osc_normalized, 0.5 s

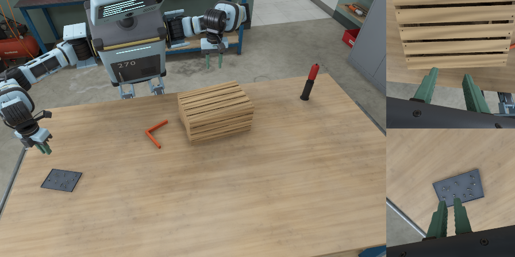R 560 -441 164, -1 0 -100, 53 84 -1, 12. L 432 324 307, 0 0 -100, -26 -96 0, 42. Base. Camera 1342 -27 931, -66 17 -73, 30 95 -4

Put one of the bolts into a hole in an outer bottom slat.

[0.135, 0.001, -0.361, 0.003, -0.001, 0.435, 0.77, 0.000, 0.000, 0.000, 0.000, 0.000, 0.000, 0.24, 0.000, 0.000, 0.000]
